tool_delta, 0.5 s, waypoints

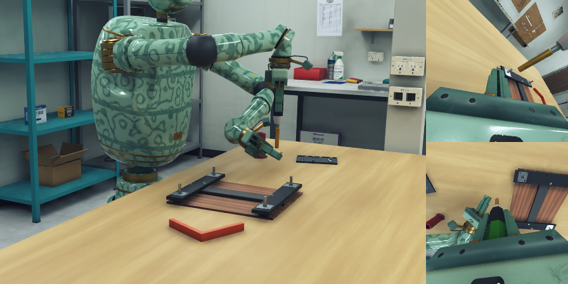R 206 259 1844, 0 100 0, -10 0 -99, 30. L 212 422 1884, 62 24 -75, -57 -53 -63, 3. Base. Camera 502, 0 20 98, 100 -2 0

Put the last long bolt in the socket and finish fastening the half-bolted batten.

R500500499500500500471 L486538508493517563499
